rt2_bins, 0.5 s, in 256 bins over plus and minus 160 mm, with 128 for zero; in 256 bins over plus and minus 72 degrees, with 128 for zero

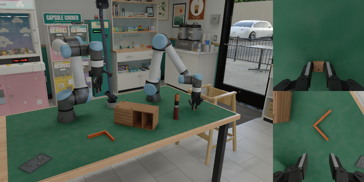R 429 -277 331, 1 0 -100, 77 -64 1, 40. L 443 596 25, 1 0 -100, -26 -97 0, 24. Camera 1676 -737 758, -81 48 -32, 51 86 0

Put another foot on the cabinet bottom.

0 128 128 128 128 128 128 134 128 128 128 128 128 127 215
